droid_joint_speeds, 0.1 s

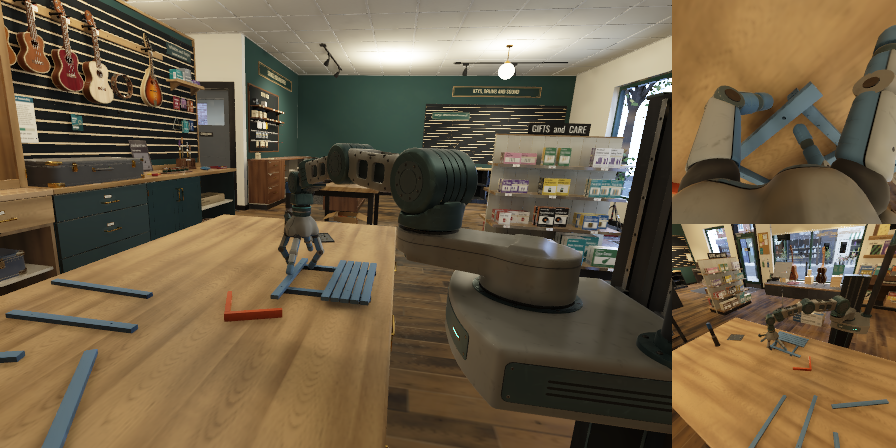R joints 22 28 79 32 0 69 130, 560 -480 27, 0 0 -100, -100 1 0, 46, tips 0 -32 157, 124 0 138, 0 32 157, -124 0 138. Torso joints 595. Base. Camera 277 583 398, 16 -96 -21, -99 -17 4

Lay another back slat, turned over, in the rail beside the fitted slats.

[-0.01, 0.01, 0.00, 0.01, 0.00, 0.00, 0.00, 0.75, 0.000, 0.042, -0.001, 0.000, 0.000, 0.000, 0.000, -0.055, 0.002, 0.000, 0.000, 0.000, 0.000, 0.000, 0.000, 0.00]
